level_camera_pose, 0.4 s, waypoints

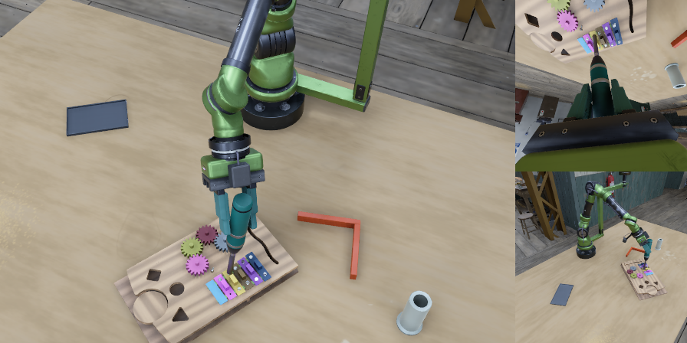R -33 800 533, 8 83 -56, 93 14 34, 37. Camera 993, 0 78 63, 100 0 0
R492700383508583444593514534037

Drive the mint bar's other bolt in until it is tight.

R491700383522585452579513560000
